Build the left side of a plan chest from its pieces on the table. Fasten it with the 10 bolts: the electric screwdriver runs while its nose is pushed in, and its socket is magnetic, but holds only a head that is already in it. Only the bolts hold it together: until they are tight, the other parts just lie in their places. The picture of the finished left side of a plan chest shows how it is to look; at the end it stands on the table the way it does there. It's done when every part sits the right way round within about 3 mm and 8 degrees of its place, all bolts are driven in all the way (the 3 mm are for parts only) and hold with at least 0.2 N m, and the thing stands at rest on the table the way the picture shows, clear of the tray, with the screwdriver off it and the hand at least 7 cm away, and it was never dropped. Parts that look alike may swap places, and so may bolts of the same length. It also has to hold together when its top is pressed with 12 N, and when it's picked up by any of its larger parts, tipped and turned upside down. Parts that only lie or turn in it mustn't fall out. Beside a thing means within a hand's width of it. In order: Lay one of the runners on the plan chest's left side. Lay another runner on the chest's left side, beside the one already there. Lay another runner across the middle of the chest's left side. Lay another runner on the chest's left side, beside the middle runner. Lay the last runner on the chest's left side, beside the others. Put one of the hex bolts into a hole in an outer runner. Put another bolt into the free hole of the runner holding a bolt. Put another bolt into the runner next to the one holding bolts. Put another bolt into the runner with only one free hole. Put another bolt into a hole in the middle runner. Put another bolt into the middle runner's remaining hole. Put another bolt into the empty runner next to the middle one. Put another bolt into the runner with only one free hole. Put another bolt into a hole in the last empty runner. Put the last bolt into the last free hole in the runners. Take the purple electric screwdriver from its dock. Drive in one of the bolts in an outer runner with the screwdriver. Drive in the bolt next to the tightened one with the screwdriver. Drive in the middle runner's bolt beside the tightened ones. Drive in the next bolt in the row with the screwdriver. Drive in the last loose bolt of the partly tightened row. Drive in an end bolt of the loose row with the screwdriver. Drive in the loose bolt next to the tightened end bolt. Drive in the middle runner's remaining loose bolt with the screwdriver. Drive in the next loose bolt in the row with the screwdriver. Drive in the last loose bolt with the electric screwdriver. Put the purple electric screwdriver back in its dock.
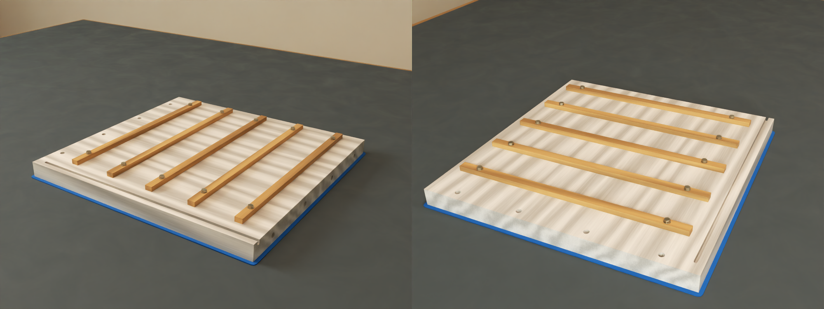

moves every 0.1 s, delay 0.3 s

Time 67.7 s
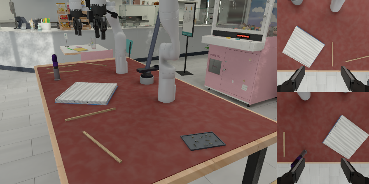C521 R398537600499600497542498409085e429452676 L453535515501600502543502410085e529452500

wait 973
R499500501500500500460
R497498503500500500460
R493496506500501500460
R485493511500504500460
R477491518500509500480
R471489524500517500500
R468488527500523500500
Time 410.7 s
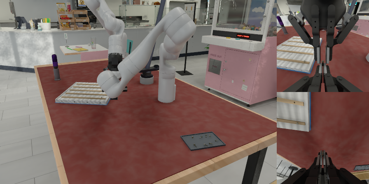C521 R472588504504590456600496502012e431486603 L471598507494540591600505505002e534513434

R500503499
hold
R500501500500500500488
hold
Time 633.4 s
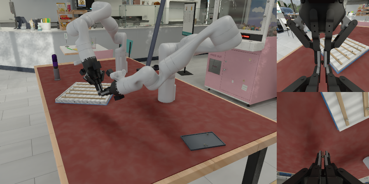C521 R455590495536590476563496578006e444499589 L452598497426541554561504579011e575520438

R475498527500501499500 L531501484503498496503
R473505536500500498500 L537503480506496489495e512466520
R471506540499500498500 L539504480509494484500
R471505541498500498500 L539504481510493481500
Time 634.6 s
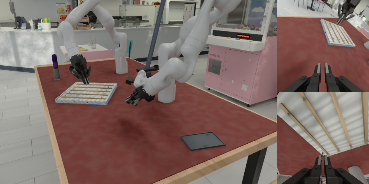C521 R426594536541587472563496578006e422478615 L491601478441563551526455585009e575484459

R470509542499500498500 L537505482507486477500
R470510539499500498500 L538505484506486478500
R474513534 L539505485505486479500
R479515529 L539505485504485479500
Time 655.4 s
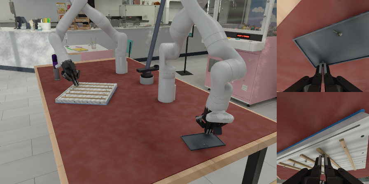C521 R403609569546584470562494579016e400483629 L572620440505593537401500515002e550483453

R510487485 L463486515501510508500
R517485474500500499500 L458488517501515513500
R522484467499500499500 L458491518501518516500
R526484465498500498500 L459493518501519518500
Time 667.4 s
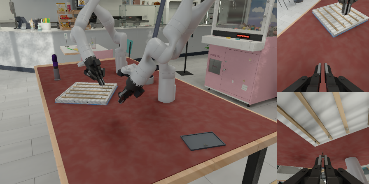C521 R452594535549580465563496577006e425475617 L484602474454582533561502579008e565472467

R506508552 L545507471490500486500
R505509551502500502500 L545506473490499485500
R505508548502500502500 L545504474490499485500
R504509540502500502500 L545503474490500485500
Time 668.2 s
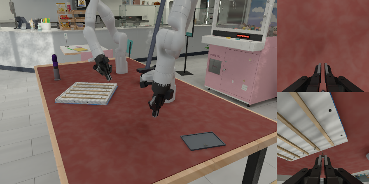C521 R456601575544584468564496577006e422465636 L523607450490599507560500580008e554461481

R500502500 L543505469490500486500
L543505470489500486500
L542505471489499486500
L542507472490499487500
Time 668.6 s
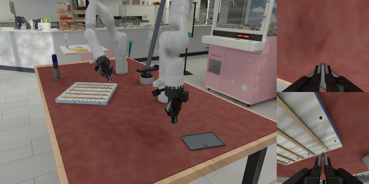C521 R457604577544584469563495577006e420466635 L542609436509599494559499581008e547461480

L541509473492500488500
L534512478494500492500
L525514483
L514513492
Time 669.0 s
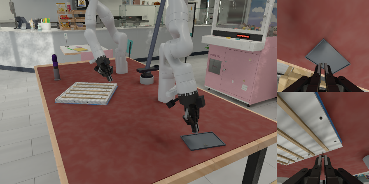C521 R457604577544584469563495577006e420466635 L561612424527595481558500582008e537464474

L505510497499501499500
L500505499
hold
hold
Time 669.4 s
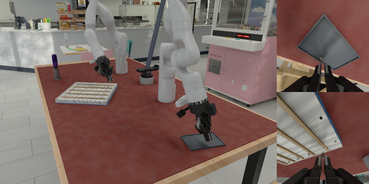C521 R457604577544584469563495577006e420466635 L568617420530593479558500582008e535469467

hold
L500500500
hold
hold
hold
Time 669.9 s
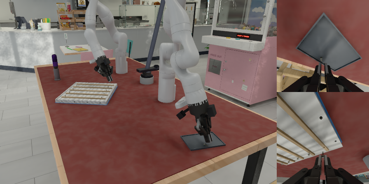C521 R457604577544584469563495577006e420466635 L568617420530593478558500581008e534469467

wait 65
L500500500500499500500
R500501501499500500500 L499501500500498499500
R500502502499500499500 L499502499500497499500
R500504503498500498500 L499503499500497499500
R500505503 L500504499
R500505502499499499500 L499505499500499500500
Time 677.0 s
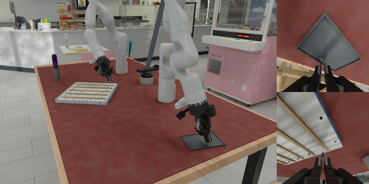C521 R457604578544584469563496577006e418467636 L568618420531593479556500583008e532470466

R501503501499499499500 L500505500
R500503500 L499504500
L500504501
R500501500 L500502500
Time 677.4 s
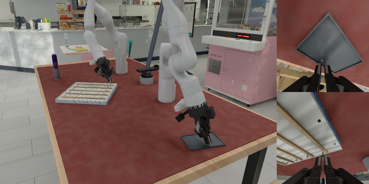C521 R457606578546583467562496578006e413469636 L567620419532593479554500584008e531471464

L500502500500500500492
hold
hold
hold
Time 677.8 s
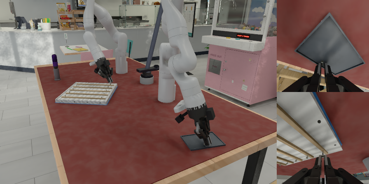C521 R457606579546582467562496578006e412470636 L567620419532592479554500584007e530472464

hold
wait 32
R499501500500500501500
R500502500
R501502500
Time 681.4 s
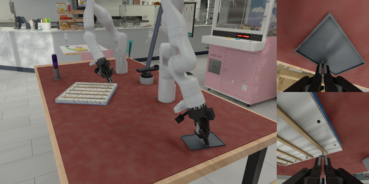C521 R457606579546582467562496578006e412470636 L567620419532592479554500584002e530472464

R500502500
R500502500
R500503500
R500503500
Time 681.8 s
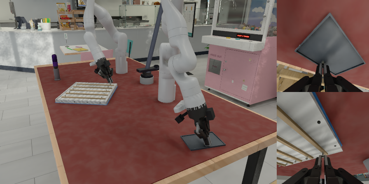C521 R457607579545583467562497578006e412470636 L567620419532592479554500584002e530472464

R500503500
R500502500
hold
hold
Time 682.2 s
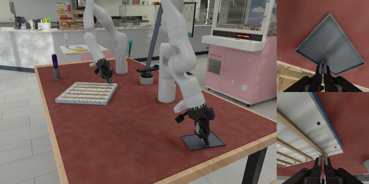C521 R457608579546583467562497578006e411472635 L567620419532592479554500584002e530472464

hold
hold
R500500500e505498497
hold
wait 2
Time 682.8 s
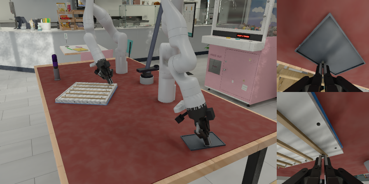C521 R457609579545583467562497578006e410472635 L567620419532592479554500584002e530472464

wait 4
R500500500500500500514 L500500501
R500500500500500500506 L500497501
R500499500 L497491503
R499495499 L487484507
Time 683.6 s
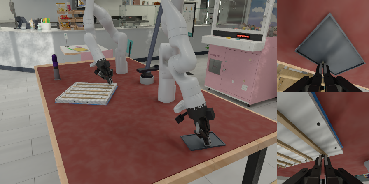C521 R457609579545583467562497578006e411472634 L567620419532592479554500584002e530472464

R499491494 L475482514503501501500
R500488483500501500500 L464486520507503504500
R503486472500502500500 L460490525511504506500
R503485462500504500500 L456491526514505509500
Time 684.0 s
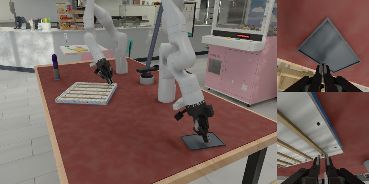C521 R457608578545583467562497578012e412471635 L565617421532593479554500584002e530469467

R504484456499506499500 L455491526516505510500
R502485452498508499500 L456493526517506511500
R501486451499509499500 L456495526516506512500
R501488449499509499500 L456495527516506513500
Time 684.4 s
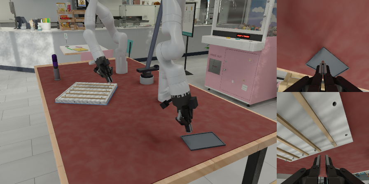C521 R458601565544582465566497575012e423467630 L546611432522597493560492580002e539463475

R501488447498508499500 L456494527516506513500
R501489448498508499500 L455495527515506513500
R501488447497509499500 L453495526514506513500
R501489447497509498500 L454494527514506513500
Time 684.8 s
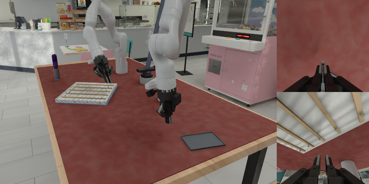C521 R458596543541581458575497566012e431469622 L527608444506599514569486571002e546465472

R501488447498509498500 L454492526514506513500
R500489449498508498500 L455493526514505514500
R501490451497508498500 L455494526514505515500
R500493452497508498500 L456494527514505515500
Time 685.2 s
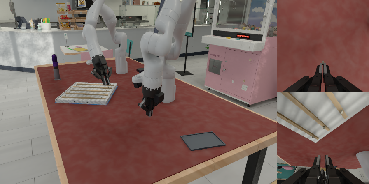C521 R458591520537579451582496556012e438473613 L508605456491594533578486561002e549470466

R503495455498507499500 L456494528513505515500
R503500462499504499500 L457495527512505515500
R504503472 L457495526512504515500
R501505484499501500500 L456494526511503515500
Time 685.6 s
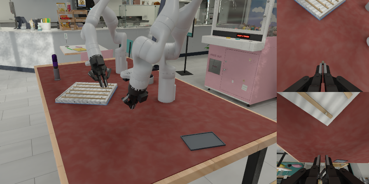C521 R458586499534576445588495547012e444480604 L489601468477583551585491552002e551479456

R503504493 L457494525509503513500
L461498522506502508500
L470501518
L483503513
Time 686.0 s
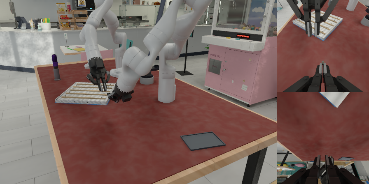C521 R460588489533576444589495545012e446485599 L470598479465567565589502546002e550491446

L493504507500499501500
hold
R500500500
hold
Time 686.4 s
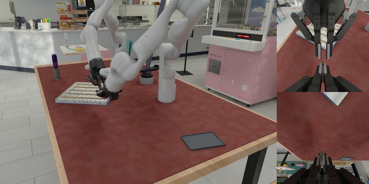C521 R460588488533575443589495545012e446485599 L460599486463563568589504545002e545494444

hold
hold
hold
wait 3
L500500501
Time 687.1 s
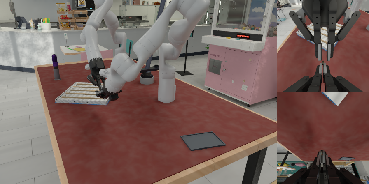C521 R460588488533575443589495545012e446485599 L460599486462563568589504546002e545495444

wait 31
R500500499
R500501499
R500502498500500501500
R500503497
R501503497
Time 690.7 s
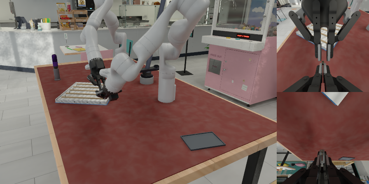C521 R460588488533575443589495545012e446485598 L460599487462563568589504546002e545494444

R500504497
R501504497
R501503497
R501502498
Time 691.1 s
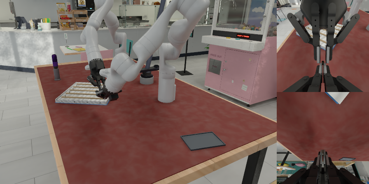C521 R460589487532576443589496545012e446486597 L460599487462563568589504546002e545494444

R501502498
R501502498
R501502499500500500488
hold
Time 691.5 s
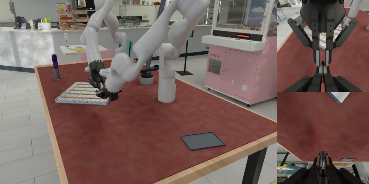C521 R460591486532576443589496545012e447487596 L460599487462563568589504546002e545494444

L500499501
hold
R500501499
hold
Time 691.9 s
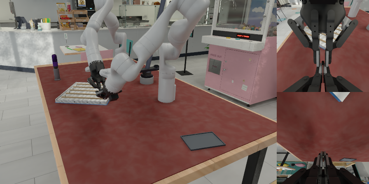C521 R460591486532576443589496545012e447488596 L460599486462563568589504546002e545494444

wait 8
L500499501500501500514
L500499501500501500505
hold
hold
hold
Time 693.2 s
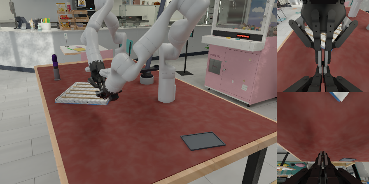C521 R460591486532576443589496545006e447488596 L460599486462563568589504546002e545494444

hold
hold
R501500502 L501498498
R500498506 L503496494501500500540
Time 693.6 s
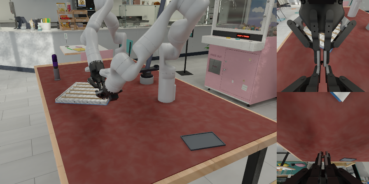C521 R460591486532576443589496544006e447488596 L460599486463563568589504545011e545494444

R494498514 L505494490500499500540
R486497521 L507493488500499500540
R480499529 L506494492500500500535
R478503536501500501500 L503498496
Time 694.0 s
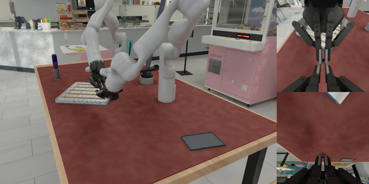C521 R459590488532576443589496545006e446486598 L461598484462563568589504545026e546494444

R475504540502500501500
R473504542
R473505544502500500500
R474503545502499501500
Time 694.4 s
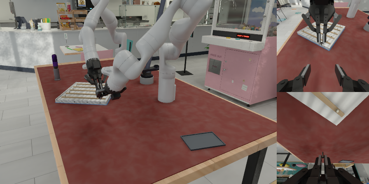C521 R452591501531576443590497544006e439481604 L463596482462563568589504545060e548493445

R474503544503499501500
R472506544503500501500
R473507544
R473506544502500501500
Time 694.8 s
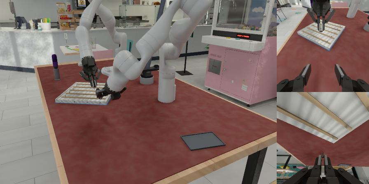C521 R439593522530578446590497544006e428473617 L463596482462563568589504545060e548493445

R472505543
R474505543503500500500e483494524
R474505544503500500500
R475506545
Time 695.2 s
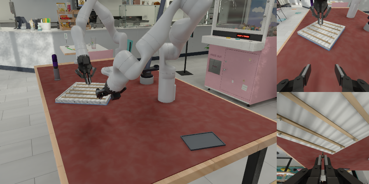C521 R427595541529580448590497544006e421470628 L463596482462563568589504545060e548493445

R474508546502500501500
R474507545502500501500
R476507543502500501500
R475507543502500501500
